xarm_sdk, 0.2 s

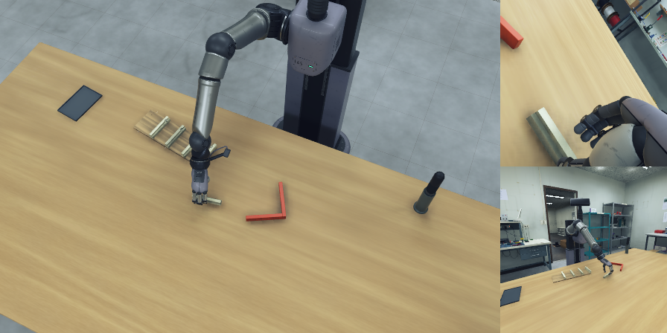R 643 -134 38, 0 1 -100, 94 34 1, 30, tips 13 18 105, 17 60 105, 4 61 105, -11 62 102. Base. Camera 1332 367 1552, -48 -23 -85, -42 91 -1
arm.set_servo_cartesian([642.9, -134.4, 38.0, 179.7, -0.3, 109.8])
arm.set_gripper_position(316)
arm.move_thumb(12.9, 17.9, 104.7)
arm.move_index(17.2, 60.4, 105.2)
arm.move_middle(3.7, 60.5, 105.2)
arm.move_ring(-10.8, 61.6, 102.1)
base.move(0.0, 0.0, 0.0)

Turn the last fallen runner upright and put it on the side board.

arm.set_servo_cartesian([642.3, -135.7, 16.5, 179.7, -0.3, 109.9])
arm.set_gripper_position(320)
arm.move_thumb(13.0, 17.6, 104.7)
arm.move_index(17.2, 60.6, 105.3)
arm.move_middle(3.7, 60.7, 105.3)
arm.move_ring(-10.9, 61.4, 102.0)
base.move(0.0, 0.2, 0.0)
